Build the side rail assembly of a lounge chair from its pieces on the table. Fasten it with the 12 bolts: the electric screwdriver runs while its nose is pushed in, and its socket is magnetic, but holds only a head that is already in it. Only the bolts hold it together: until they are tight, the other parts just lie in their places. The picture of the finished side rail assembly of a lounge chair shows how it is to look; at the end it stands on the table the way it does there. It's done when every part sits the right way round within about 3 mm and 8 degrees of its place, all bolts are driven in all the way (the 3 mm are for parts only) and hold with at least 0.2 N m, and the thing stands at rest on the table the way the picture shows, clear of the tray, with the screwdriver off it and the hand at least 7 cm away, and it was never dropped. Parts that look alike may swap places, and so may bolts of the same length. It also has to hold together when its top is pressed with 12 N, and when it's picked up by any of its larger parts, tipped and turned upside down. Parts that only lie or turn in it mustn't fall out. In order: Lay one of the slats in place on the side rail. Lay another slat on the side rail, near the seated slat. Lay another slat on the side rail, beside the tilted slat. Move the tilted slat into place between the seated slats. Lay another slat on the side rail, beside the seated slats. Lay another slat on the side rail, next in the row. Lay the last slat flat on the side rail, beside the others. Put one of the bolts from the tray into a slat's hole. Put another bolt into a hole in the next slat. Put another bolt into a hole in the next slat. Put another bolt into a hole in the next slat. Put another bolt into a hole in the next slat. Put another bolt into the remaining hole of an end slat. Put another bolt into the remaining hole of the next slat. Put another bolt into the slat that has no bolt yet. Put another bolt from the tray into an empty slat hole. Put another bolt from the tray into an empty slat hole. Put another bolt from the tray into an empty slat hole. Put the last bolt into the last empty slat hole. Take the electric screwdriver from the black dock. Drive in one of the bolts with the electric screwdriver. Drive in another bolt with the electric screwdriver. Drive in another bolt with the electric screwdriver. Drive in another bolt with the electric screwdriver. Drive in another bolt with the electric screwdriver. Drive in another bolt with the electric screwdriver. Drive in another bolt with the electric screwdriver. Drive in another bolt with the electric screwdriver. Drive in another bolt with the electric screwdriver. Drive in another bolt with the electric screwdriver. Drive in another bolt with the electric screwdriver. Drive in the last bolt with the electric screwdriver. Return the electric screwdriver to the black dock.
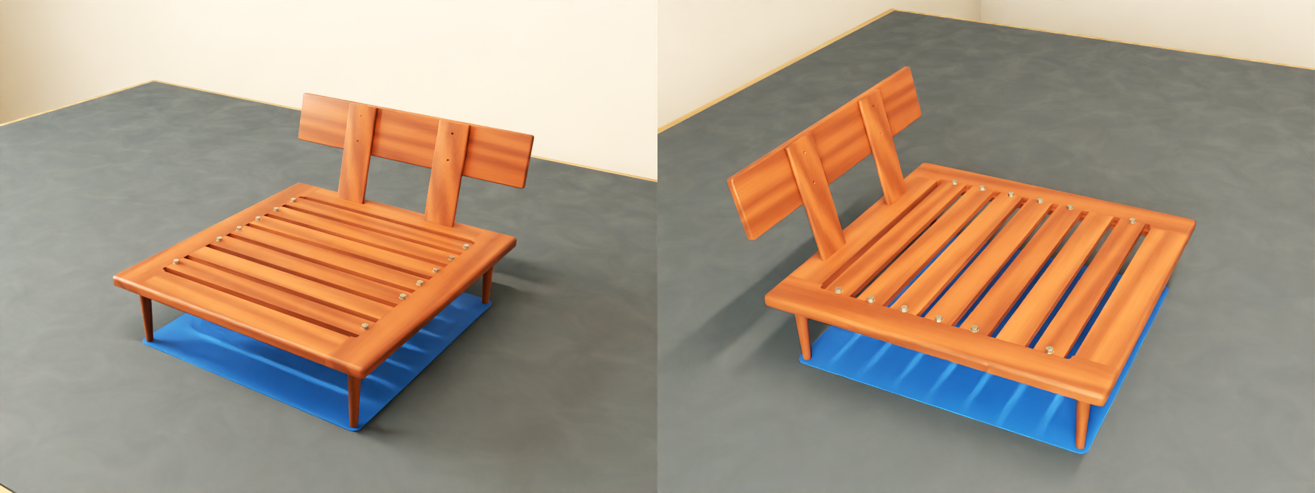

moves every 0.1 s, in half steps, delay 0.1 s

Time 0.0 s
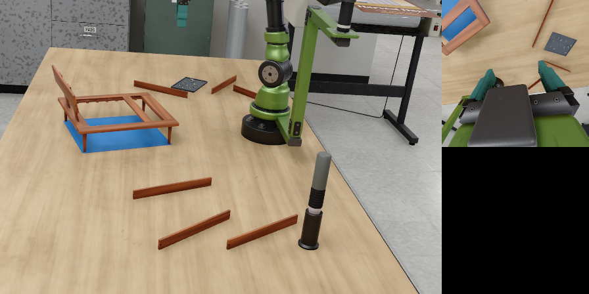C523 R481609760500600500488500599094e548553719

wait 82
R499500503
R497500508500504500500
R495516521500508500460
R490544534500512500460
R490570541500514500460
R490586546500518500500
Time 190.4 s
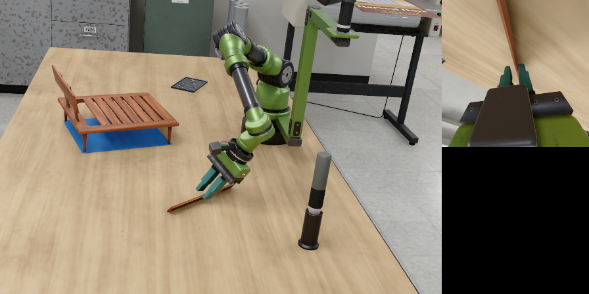C523 R510678592448585504565542437018e520593656

R503496501500500500518
R510488502
R513484500498500496500
R505490497499502489500
R495498494498504483500
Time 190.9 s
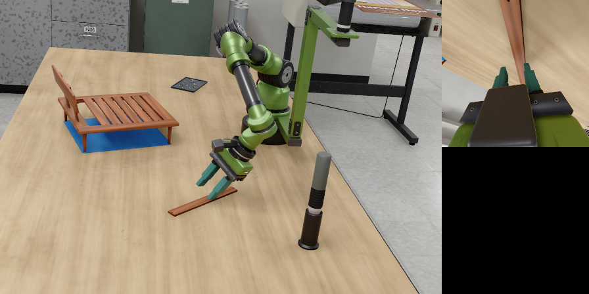C523 R512676592449586503566541436036e520592657

R490504489496504475500
R489506488497504468500
R486506487496504466500e459528516
R486506487496504466500
R487504488497504468500
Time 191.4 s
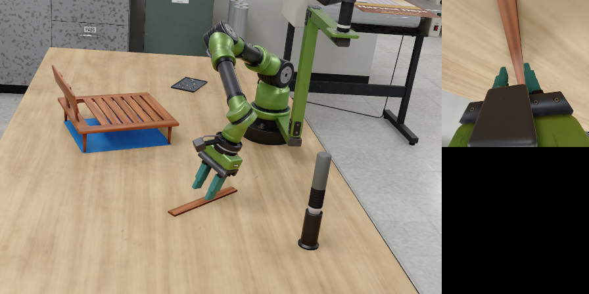C523 R509677589474596502571521433036e511597661

R490502489496504471500
R493504490496504475500
R493504490496504479500
R495502494499502485500
hold
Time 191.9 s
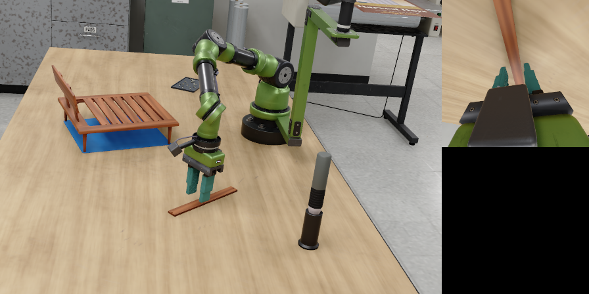C523 R507678587498600500571501430036e506603663

R499500498499500498500
hold
hold
hold
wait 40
R501508502
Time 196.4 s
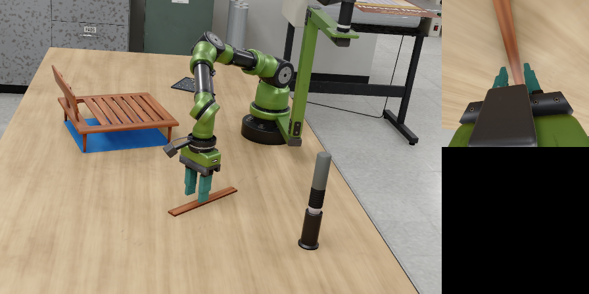C523 R507678586500600500571500430036e506603663

R501518502
R501522502
R501520502
R501512502
hold
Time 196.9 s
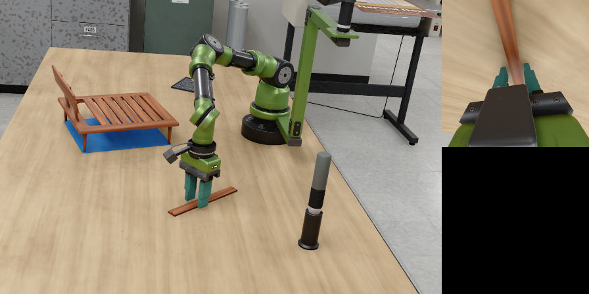C523 R507682587500600500571500430036e505605663

hold
R500500500
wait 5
R500500500502500499464
hold
hold
hold
hold
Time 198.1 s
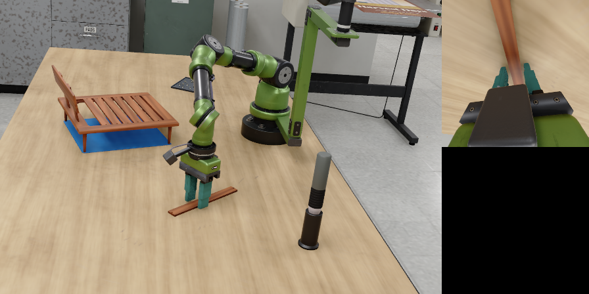C523 R507682587500600500571500430025e505605662

hold
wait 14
R500498500
R500488500498502501500
R496472505498506501500
R482450518500514500500e490474525
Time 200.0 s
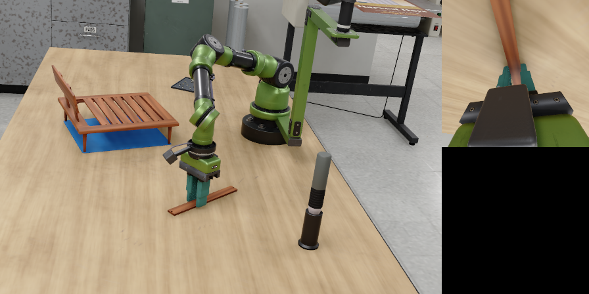C523 R507680587499600499570500429023e505603663

R468436534502524499500
R452440551500532500500
R443450565500536500500
R440460571500538500500
R440466571500538500500e480472566
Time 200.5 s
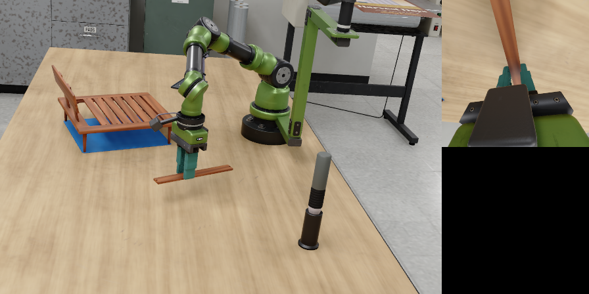C523 R495666600499600499549500413023e500592678

R439472569502536499500
R440474567502536499500
R439476565501536502500
R437480566501538502500
R436482564500538500500
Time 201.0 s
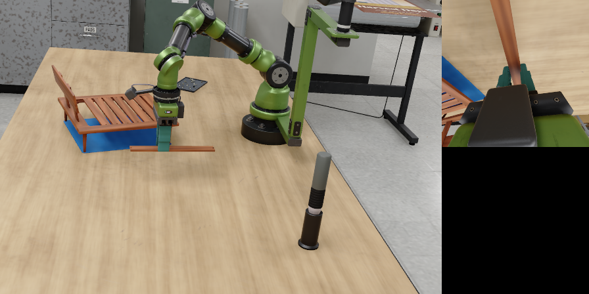C523 R479658618499600499516500401023e497586694

R438484563500536500500e493494544
R438484563501536502500
R441486564501536502500
R441488566500536500500
R441490568502538499500
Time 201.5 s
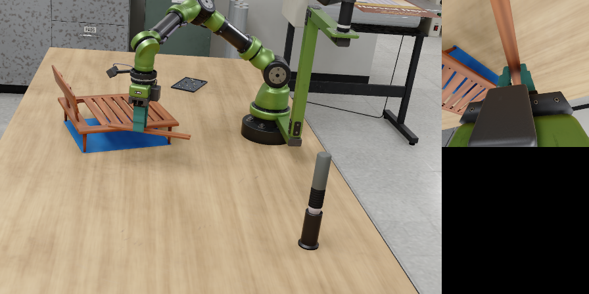C523 R462654636498600500481499402023e497584706

R438490568503538501500e496502531
R435490567501536502500
R436494568500536500500
R436498568501536502500
R436498568501538502500
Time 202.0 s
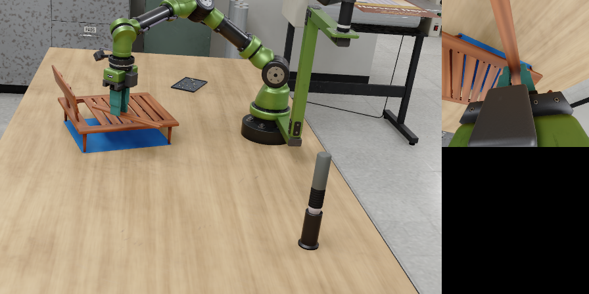C523 R445652655498600501448500414023e496585713

R436498568501538502500
R434500574500536500500
R433504579500536500500
R434510577503536501500e479534508
R437518570503534501500
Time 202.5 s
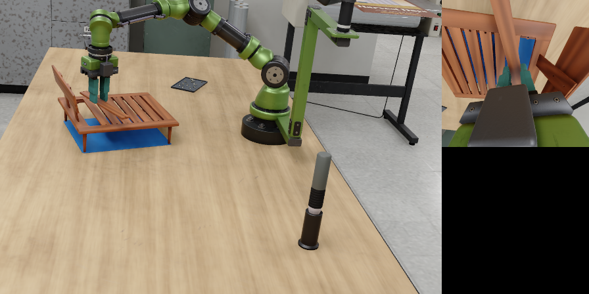C523 R427652675498600502422500438023e492591716

R448530556501530502500
R460538541501524502500
R475534522501516502500
R490524507
R498512501500502500500
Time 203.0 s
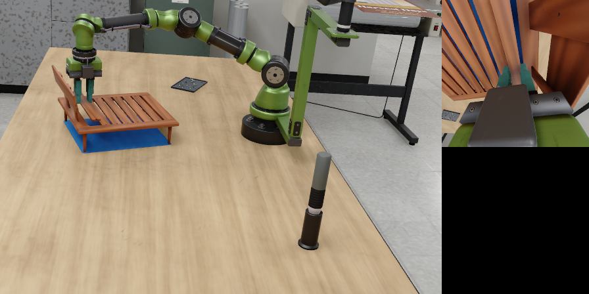C523 R416660686498600503410500457023e488599715

hold
hold
hold
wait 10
R500504500
R502508499
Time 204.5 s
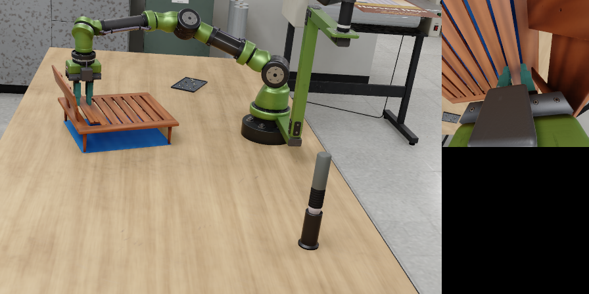C523 R416661686498600503410500457023e488600716

R503510501
R501508502
R500506500
R501504497
R502502495
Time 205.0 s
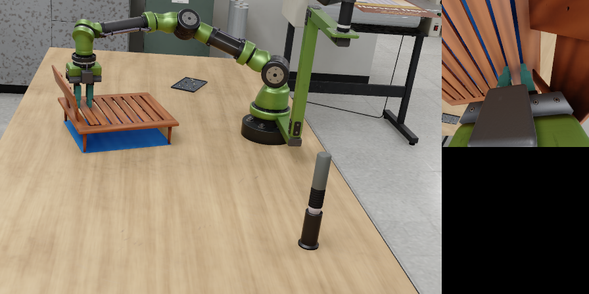C523 R416663686498600503410500457023e488600716

R504502494498500501500
hold
R502502499497500499500
R501502497496500497500
hold
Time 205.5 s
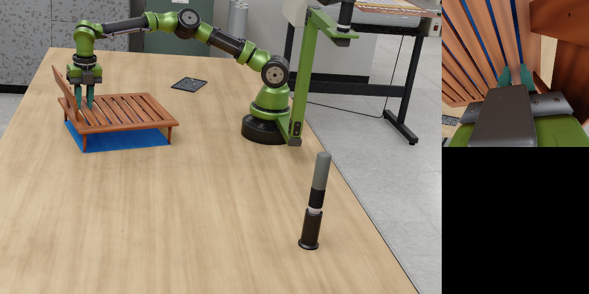C523 R417664686499600502410500457023e488600717

R500500500
hold
hold
hold
hold
hold
R500500500500500500515
R500500500500500500506
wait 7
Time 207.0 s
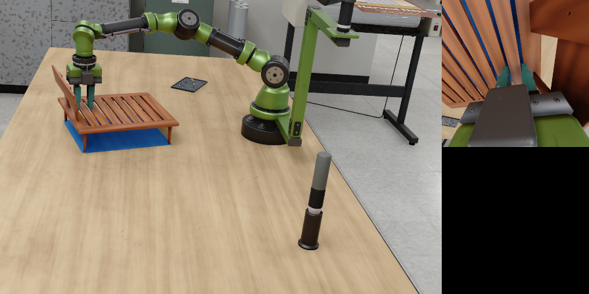C523 R417664686499600501410500457029e488600717

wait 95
R500486500
R501470502500504500500
R509462518500512500500
R520466539499520498483
R532472562497528499500
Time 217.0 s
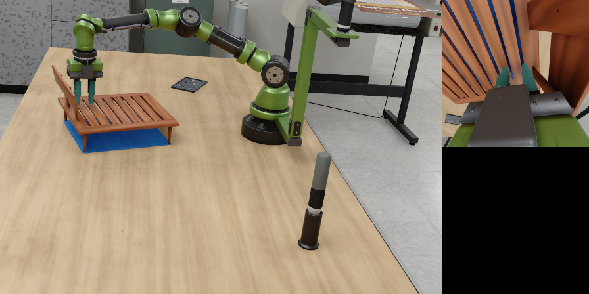C523 R418658688499600501407500463029e490595720

R538480579498534501500e538456579
R541486585500536500500
R542490582499536498500
R542494582499536498500
R540498583499536498500
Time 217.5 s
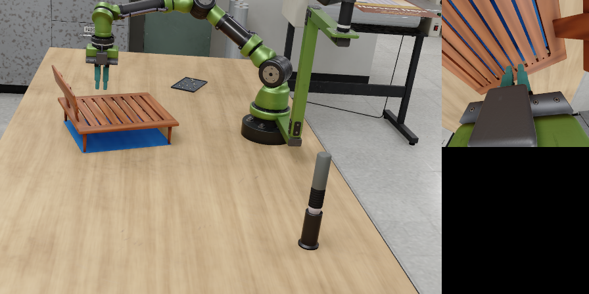C523 R429653710499600500400499494012e502584739

R537498582497534499500e544480552
R538496579497534499500
R538496579500536500500
R537496578500536500500
R539498577499536498500e546476519
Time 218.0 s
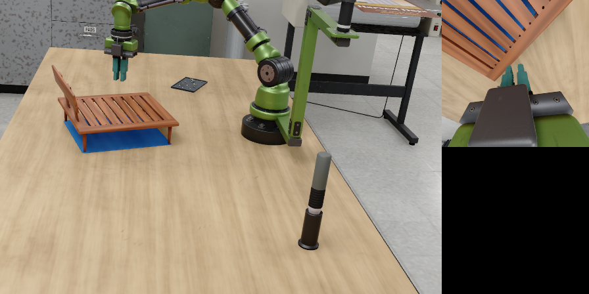C523 R439652732499600499404499528012e515578750

R539500577499536498500e543468501
R538504575500536500500e537466490
R535504574498536501500e532470488
R535504577498536501500e525476487
R535500578500536500500e519478484
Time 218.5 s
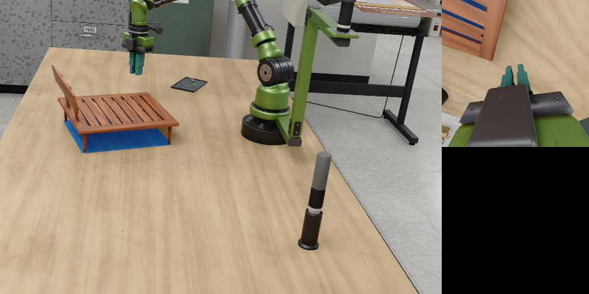C523 R449653752498600497419500559012e525570749

R536500580500534500500e513482482
R536502580498534501500e508486485
R536504580498536501500e504492487
R536504580500536500500e499494489
R536504580501536502500e498500496
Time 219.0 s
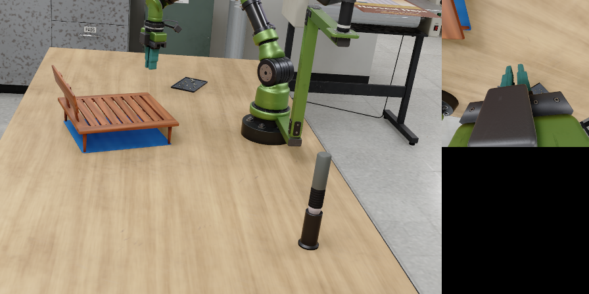C523 R460654774496600497443500582012e527567745

R537504582501536502500e496504502
R540506583500536500500
R539506581500536500500e494512514
R538508584500536500500
R537510586501534502500e488522524
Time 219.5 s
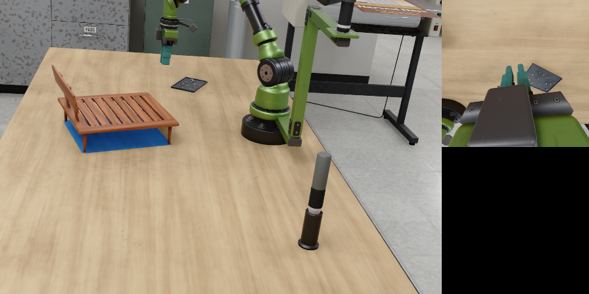C523 R470655797495600499474500597012e525569749

R542512591501536502500
R541514589501534502500e486530530
R538518579501530502500
R529520561501526502500e482530522
R522518543500520500500
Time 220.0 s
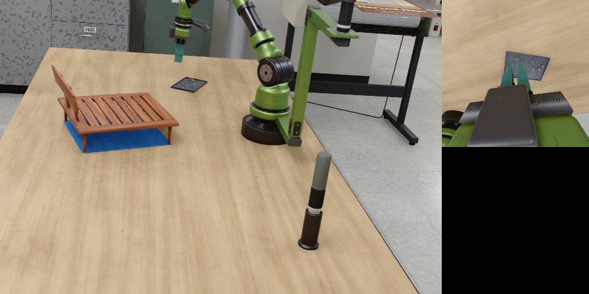C523 R481659819493600501505500600012e522577756

R513514525500510500500
R509510513
hold
hold
hold
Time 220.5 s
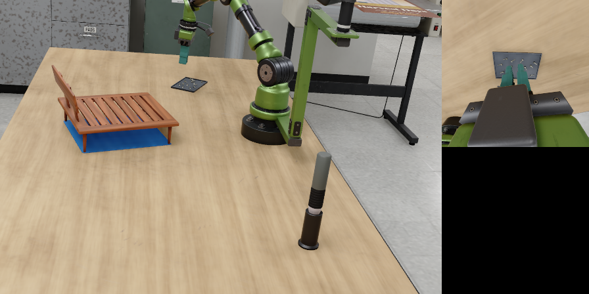C523 R483662824493600501512500599012e521580758

R500500500500502500500
hold
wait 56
R500500500500502500500
R497498499501508502500
R497496499502516504500
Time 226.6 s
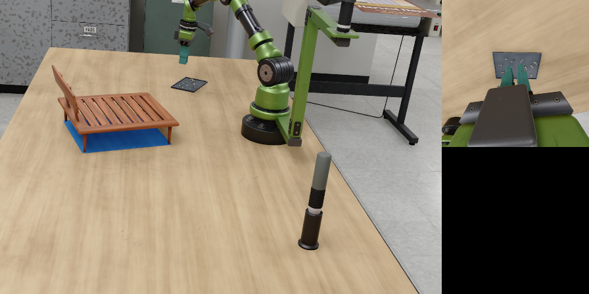C523 R483662824493600502515500599012e521579758

R497494499501524506500
R498496501502530508500
R501496502503534510500
R502498504505536509500
R502500504504536507500
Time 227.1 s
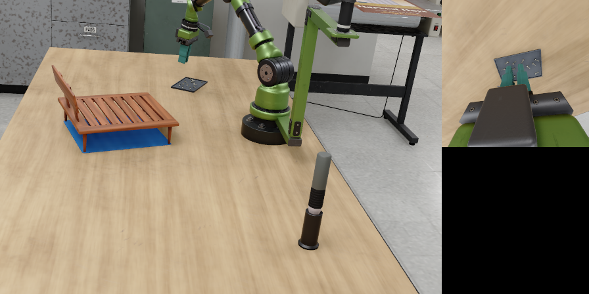C523 R483660825486599507543499590012e522576755

R504502503504536507500
R505502502506536508500
R504502500506536508500
R504502503505536506500
R504502503505536506500
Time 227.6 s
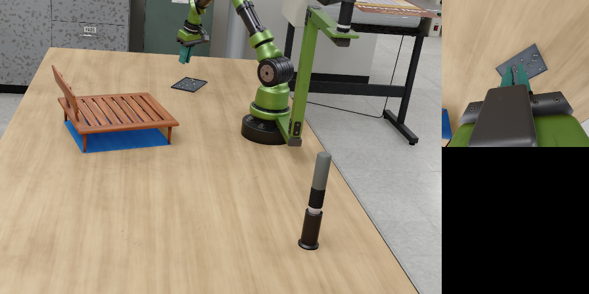C523 R484661825484597517571499571012e521573750

R504504503507536505500
R505504504507536505500
R504502503507536505500
R505502502509536504500
R505502502508536503500
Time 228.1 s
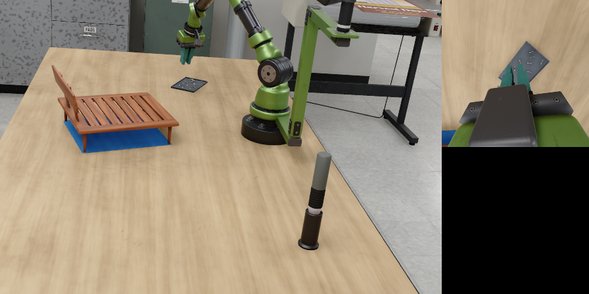C523 R485662826487595530591499543012e518572745

R508504503508536503500
R508504503508536503500
R505502502510536502500
R505502502510536502500
R507502501509534500500
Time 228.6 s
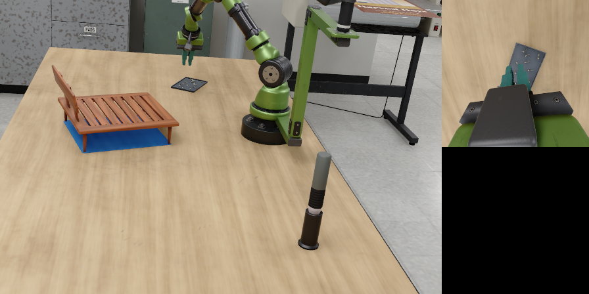C523 R487662827496591540600500510012e511574738

R510502502509536500500e460526471
R510502502509536500500
R507500501509536500500
R507500501510536497500
R509502500509536495500
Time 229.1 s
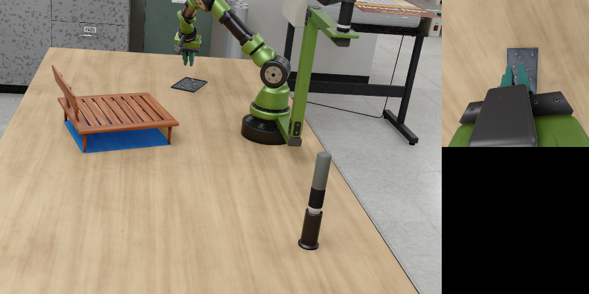C523 R489663827512588547597500476012e501582731

R509502500507536496500
R509502500508536498500
R509502500509536495500
R511502499508536494500
R509502500508534494500
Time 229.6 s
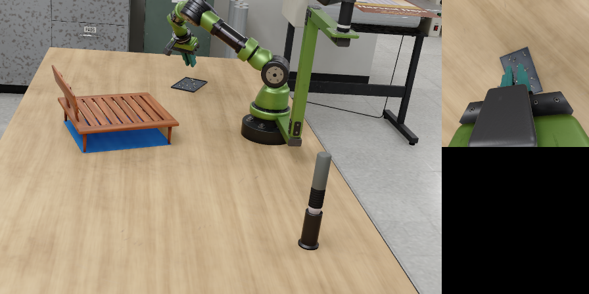C523 R492663827531583546583500445012e492594728

R509502500508534494500
R510502497506536495500
R510500497506536495500
R509500495505536493500
R509502495505536493500
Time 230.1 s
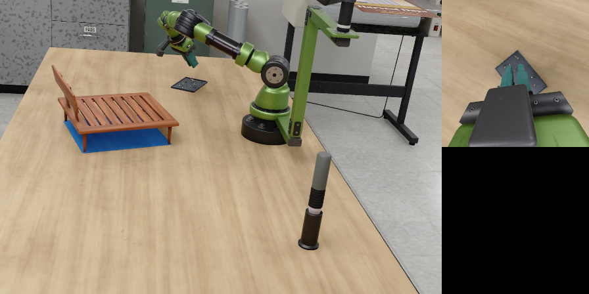C523 R495663826550578538560500420012e488605731

R509502495505536493500
R509504495504536491500
R509504495503536492500
R509502495503536492500
R508502494503536492500
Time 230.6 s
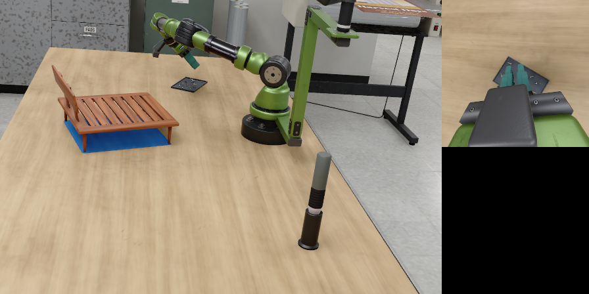C523 R497664825566572521530500404012e489615742

R505504493502536490500
R504506494500532491500
R504504494499528494500
R502502495500522496500
R501502497501516497500
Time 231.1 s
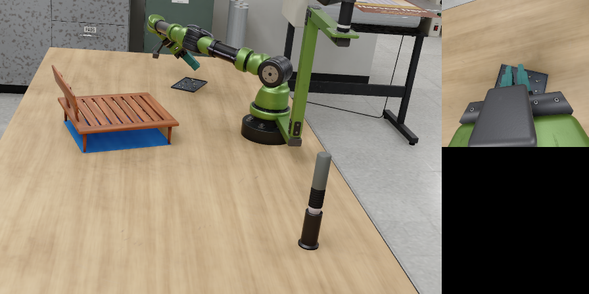C523 R498665823574567502502500400012e496622756

R501502497499510498500
hold
R500500500500500500500
hold
hold
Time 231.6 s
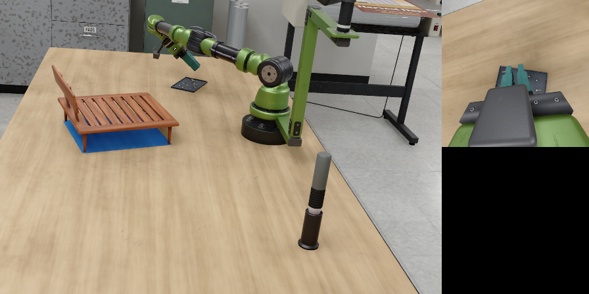C523 R498665823575567498498500400012e498624759

R500500500
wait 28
R500506500
R500518500
R501532502
R501546502500502500500
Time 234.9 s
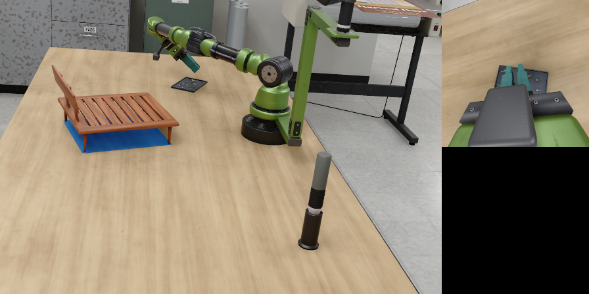C523 R498669823575567498498500400012e498626760

R501552502
R501542502
R500530500
R500522500
R500514500
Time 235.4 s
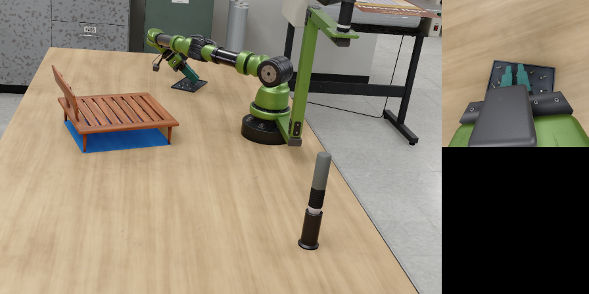C523 R498679823575566498497500400012e499631761

hold
hold
R500500500
hold
hold
hold
R500500500500500500488
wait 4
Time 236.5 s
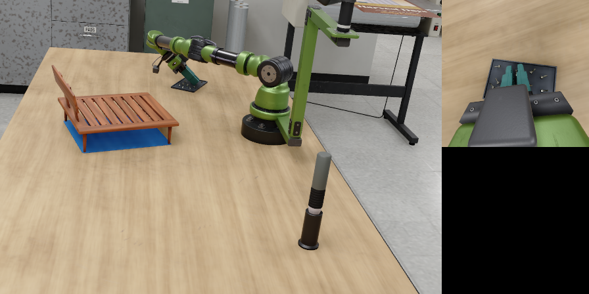C523 R498680823575567498497500400006e499632761

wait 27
R500498500
R499488498
R498472496
R488454486501496506500
R474444466500492513500
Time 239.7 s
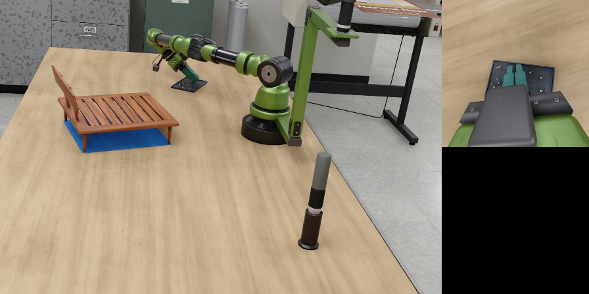C523 R498675823574567498497500400006e497627758

R459446447499490516500e453438412
R453456434500488518500
R446460429498488519500
R441462424497488520500
R443466424497488520500
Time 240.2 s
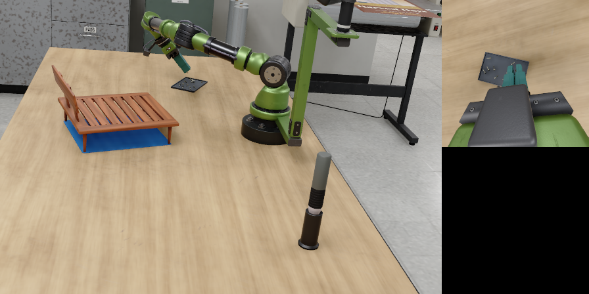C523 R486662807561579505508500400006e487611734

R445470423497488521500
R445474423497486521500
R439476421497486520500e504468428
R437480420495488521500
R436484418493486522500
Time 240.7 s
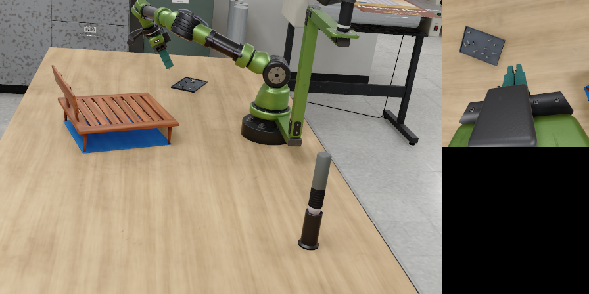C523 R470655785544589510521501402006e488600713

R438490417493486522500
R437494416493486522500
R439492415493486522500
R439490415493486522500
R437488416493488522500e514492457
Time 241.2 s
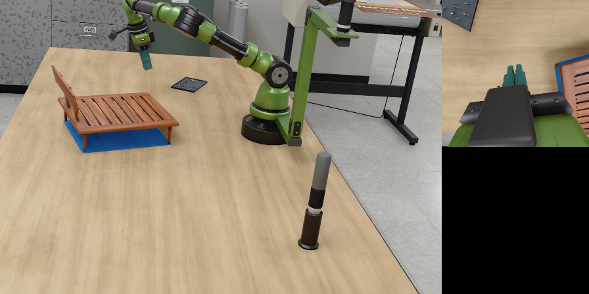C523 R452652762523597509534500406006e492594699

R434488415490486521500
R436492414490486521500
R438498413490486521500
R437500411490486521500
R434500410489488519500
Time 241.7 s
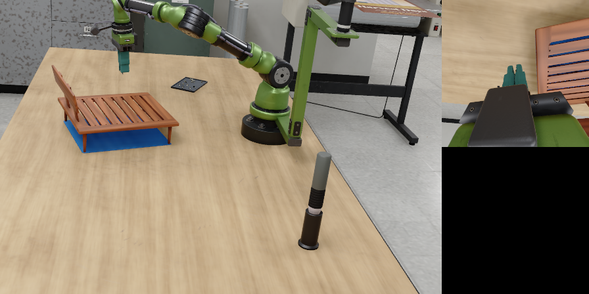C523 R435650739503600502546501411006e495593690

R435502412489488519500
R437506416489486519500
R440512418489488517500
R445520423490490516500e494526483
R455528438491490513500
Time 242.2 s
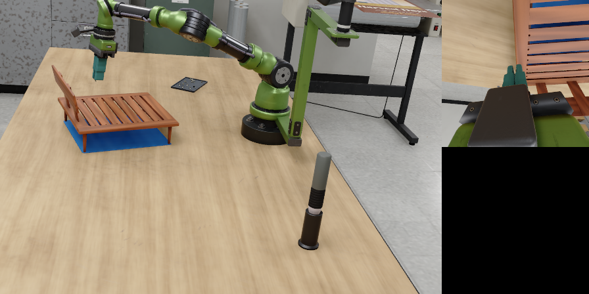C523 R418652715487599492555500417006e495597685

R467534454492492511500
R480532474495494507500
R494526488
R499516498
hold
